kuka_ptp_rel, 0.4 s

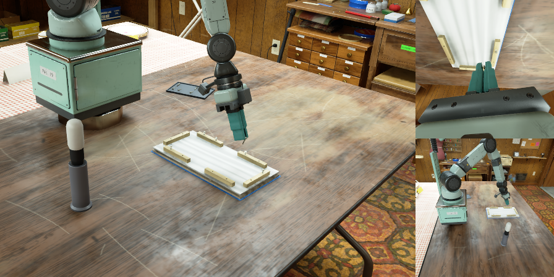R joints -30 50 -15 113 -22 -3 32, 503 92 92, 39 -4 -92, -18 98 -12, 6. Camera 1155 -823 655, -57 68 -46, 75 66 5

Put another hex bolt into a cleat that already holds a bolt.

PTP_REL {A1 1.09, A2 6.25, A3 -5.82, A4 -0.34, A5 6.98, A6 -17.31, A7 3.43}
GRIP(0.0)
